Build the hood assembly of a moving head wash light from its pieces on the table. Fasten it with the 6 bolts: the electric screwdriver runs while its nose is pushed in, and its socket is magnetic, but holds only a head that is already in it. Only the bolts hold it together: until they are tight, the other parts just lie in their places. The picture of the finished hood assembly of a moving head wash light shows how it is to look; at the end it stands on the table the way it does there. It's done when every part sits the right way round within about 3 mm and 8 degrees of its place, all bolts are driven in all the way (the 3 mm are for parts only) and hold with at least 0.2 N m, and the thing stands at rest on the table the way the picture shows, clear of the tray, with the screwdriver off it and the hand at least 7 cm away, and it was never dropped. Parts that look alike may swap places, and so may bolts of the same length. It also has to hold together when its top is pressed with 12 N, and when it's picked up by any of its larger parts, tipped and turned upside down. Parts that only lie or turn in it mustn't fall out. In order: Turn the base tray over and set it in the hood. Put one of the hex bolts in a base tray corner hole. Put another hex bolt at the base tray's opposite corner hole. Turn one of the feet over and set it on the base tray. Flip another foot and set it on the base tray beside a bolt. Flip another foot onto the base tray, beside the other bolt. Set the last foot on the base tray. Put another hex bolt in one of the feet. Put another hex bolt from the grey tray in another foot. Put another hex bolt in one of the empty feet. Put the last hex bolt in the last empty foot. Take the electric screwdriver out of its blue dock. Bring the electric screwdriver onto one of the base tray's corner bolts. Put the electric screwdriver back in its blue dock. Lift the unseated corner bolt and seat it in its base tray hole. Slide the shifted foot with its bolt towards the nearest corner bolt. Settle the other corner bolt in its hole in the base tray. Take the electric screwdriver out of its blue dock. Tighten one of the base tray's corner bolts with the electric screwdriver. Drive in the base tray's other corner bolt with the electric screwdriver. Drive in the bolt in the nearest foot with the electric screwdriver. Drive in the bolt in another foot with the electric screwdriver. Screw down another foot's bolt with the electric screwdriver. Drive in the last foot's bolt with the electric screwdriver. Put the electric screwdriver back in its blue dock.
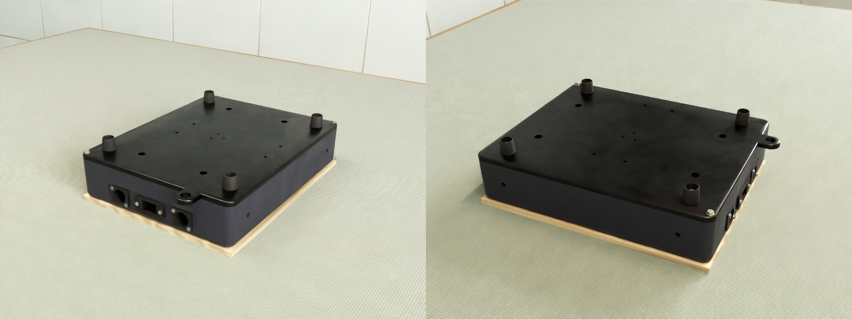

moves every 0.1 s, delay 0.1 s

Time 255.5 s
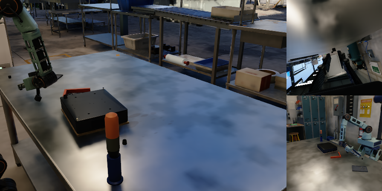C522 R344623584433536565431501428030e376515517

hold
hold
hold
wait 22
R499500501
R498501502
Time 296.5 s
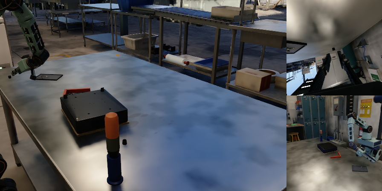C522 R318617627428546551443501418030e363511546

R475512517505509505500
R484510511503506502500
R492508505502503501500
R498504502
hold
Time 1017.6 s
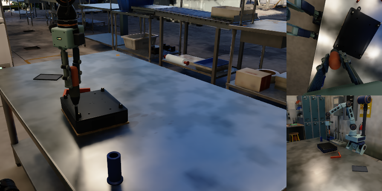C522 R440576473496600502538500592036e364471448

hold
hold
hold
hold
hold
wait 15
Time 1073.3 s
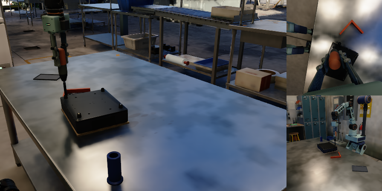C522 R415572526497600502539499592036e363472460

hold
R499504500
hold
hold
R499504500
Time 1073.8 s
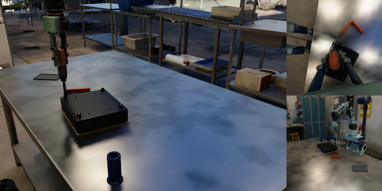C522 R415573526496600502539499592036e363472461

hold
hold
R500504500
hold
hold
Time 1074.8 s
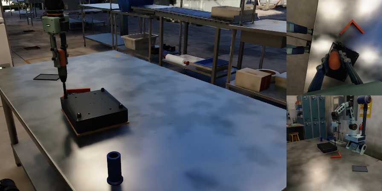C522 R415573526497600502539499592036e363472461

R500504500
hold
hold
R500504500
hold
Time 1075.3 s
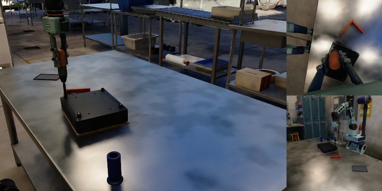C522 R415573526497600502539499592036e363472461

R500504500
hold
R500504500
hold
R500504500
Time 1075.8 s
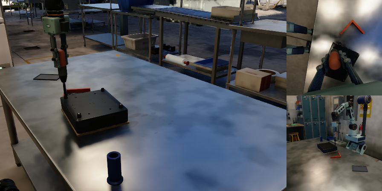C522 R415574526497600502539499592036e364472461

hold
hold
hold
hold
hold
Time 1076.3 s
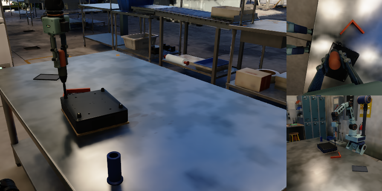C522 R415574526497600502539499592036e364472461

R500504500
hold
R500504500
hold
R500504500
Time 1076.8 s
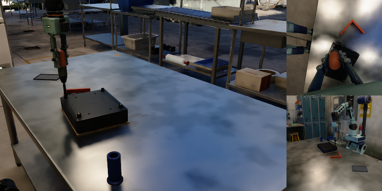C522 R415574526497600502539499592036e364472461

hold
R500504500
hold
hold
R500505500
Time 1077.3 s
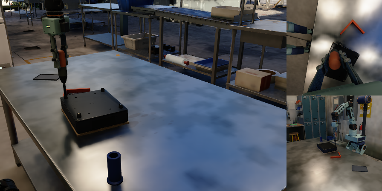C522 R415574526497600502539499592036e364472461

hold
hold
hold
hold
hold
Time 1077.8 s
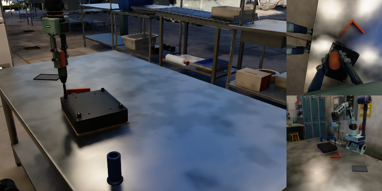C522 R415574526497600502539499592036e364472461

hold
hold
hold
hold
hold
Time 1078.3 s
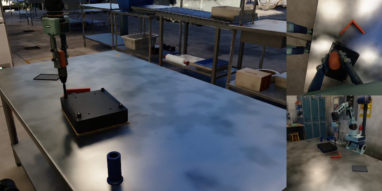C522 R415574526497600502539499592036e364472461

hold
hold
hold
hold
hold
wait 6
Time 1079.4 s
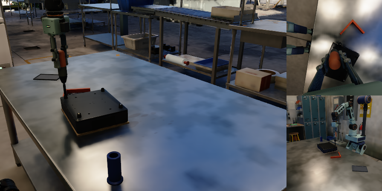C522 R415574526497600502539499592036e364472461

hold
hold
hold
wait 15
R500504500500499500500
R500502500
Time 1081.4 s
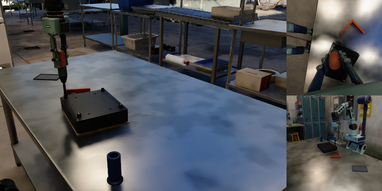C522 R415574526497600502539499592036e364472461

R500499500500498500500
R500497500500497500500
R499494500500497500500
R499491500500498500500
R500486498
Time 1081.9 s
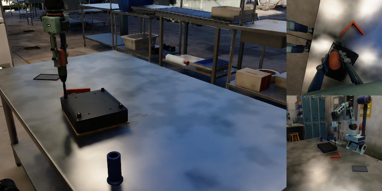C522 R415573526497600502535499594036e363472460

R502484496
R505484489
R509483482
R513485472500501500500
R517490465
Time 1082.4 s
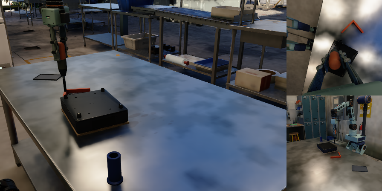C522 R418564520496600502535499594036e360471458

R520494459500501500500
R522497456499502500500
R522499455
R521501456499501500500
R519503458500502499500
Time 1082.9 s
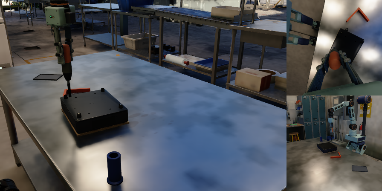C522 R428562500496600502537499593036e357469453

R517504462
R513504472
R510503481499501500500
R506501490
hold
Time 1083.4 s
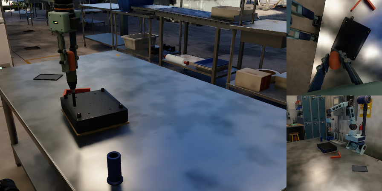C522 R437565481496600502539499592036e358470450

R500499500
hold
hold
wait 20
R501500499
R503501499
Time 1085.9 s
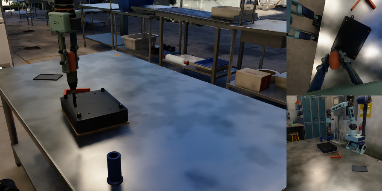C522 R437565481496600502539499592036e359470450

R505504498500499500500
R506505497
R506506497
R505506498
R502504499
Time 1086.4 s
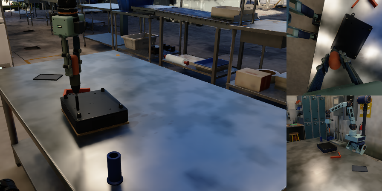C522 R440568480496600502538500592036e362470450

R500502500
hold
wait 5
R500500500
R500502500
R499504500
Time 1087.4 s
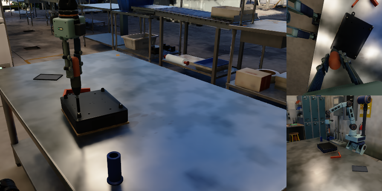C522 R440570480496600502538499592036e363471451

R499505500
R499505500
R500505500
R500505500
hold
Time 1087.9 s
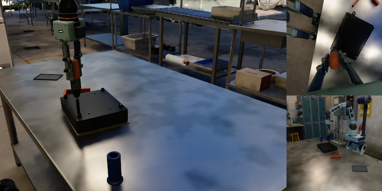C522 R440572480496600502538499592036e363471451

R500503499499500500500
hold
R501504498499500500500
R500504498
R500504499
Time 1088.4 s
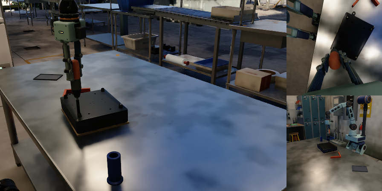C522 R440572480496600503538499592036e364471451

hold
R500504499
hold
hold
R499504500
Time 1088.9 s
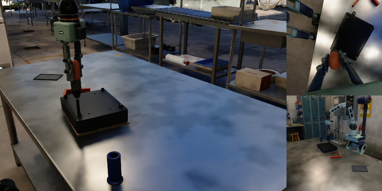C522 R440572480496600503538499592036e364471451

hold
hold
R500504499
hold
R500505499
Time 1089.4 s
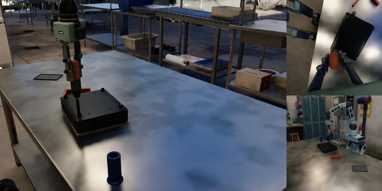C522 R440572480496600502538499592036e364471451

hold
R500504499
hold
hold
hold
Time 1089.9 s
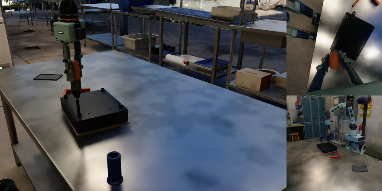C522 R440573480496600502538499592036e364471451

R500505499
hold
hold
R500504499
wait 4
R500505499
hold
hold
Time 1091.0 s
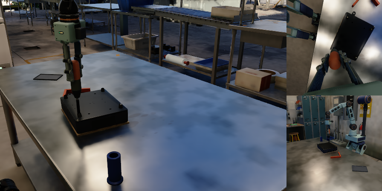C522 R440573480496600502538499592036e364471451

R500504499
hold
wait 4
Re500500505
hold
hold
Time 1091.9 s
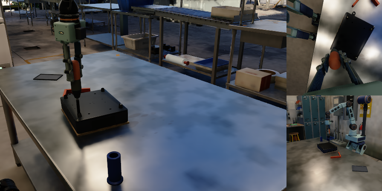C522 R440573480496600503538499592036e364471451

hold
hold
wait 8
R500504498
R500505498
hold
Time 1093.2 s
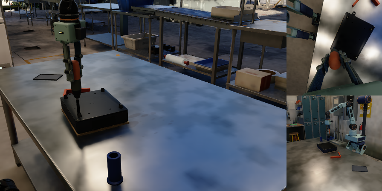C522 R440573480496600503538499592036e364471452

R501505500
hold
R500504500
R499504500
hold
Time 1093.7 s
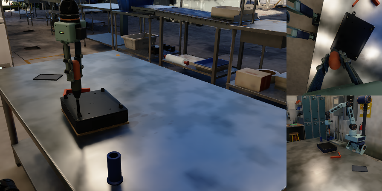C522 R440573480496600502538500592036e364471452

R499505500
hold
hold
hold
hold
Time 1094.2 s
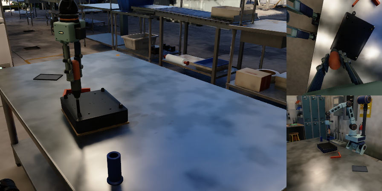C522 R440573480496600502538500592036e364471452

hold
hold
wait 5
R499504499
hold
R499505498
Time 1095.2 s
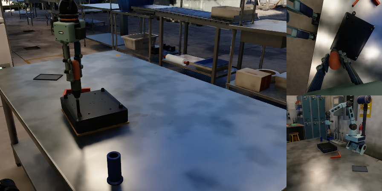C522 R440573480496600502538499592036e363471452

hold
hold
R500504498
hold
R501505498
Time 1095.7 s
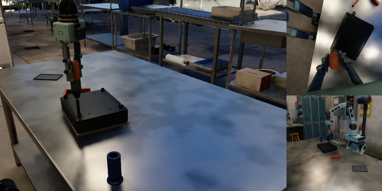C522 R440573480496600503538499592036e363471452

R500505499
R500505500
hold
hold
hold
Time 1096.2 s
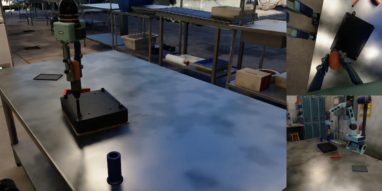C522 R440573480496600502538499592036e364471452

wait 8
R500504498
R500505497
R501505498
hold
R501504500
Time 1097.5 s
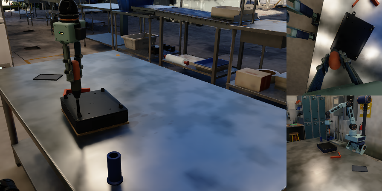C522 R440573480496600503538499592036e364471452

hold
R501505500
hold
R500504500
R499504501
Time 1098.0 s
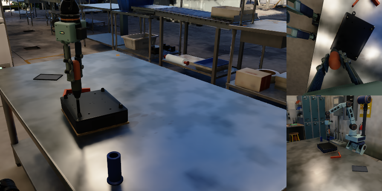C522 R440573480495600502538500592036e365471452

hold
R499505500
R499504500
hold
R499504500
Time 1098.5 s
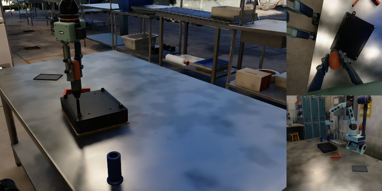C522 R440573481496600502538500592036e364471452

hold
hold
hold
hold
hold
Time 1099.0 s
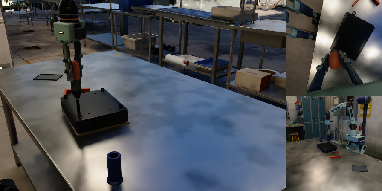C522 R440573481496600502538500592036e364471452

hold
hold
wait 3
R499505500
R498505499
hold
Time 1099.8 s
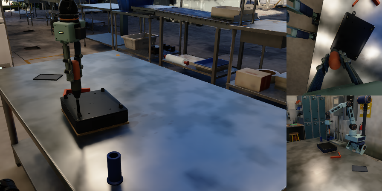C522 R440573481496600502538500592036e364471452

R498504499
R499504498
R499505498
R499505498
R499505498
